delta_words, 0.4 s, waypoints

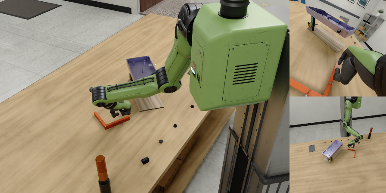R -146 888 1101, -10 98 19, 84 -2 55, 5, tips 18 33 106, 18 62 108, 7 44 74, -10 40 66. Base. Camera 937, -2 58 81, 100 4 0

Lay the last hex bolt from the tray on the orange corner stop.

R left 6 up 2 near 6 tipnear 1 ccw 1t500500500i500500500m500499500r500500500 B486500517
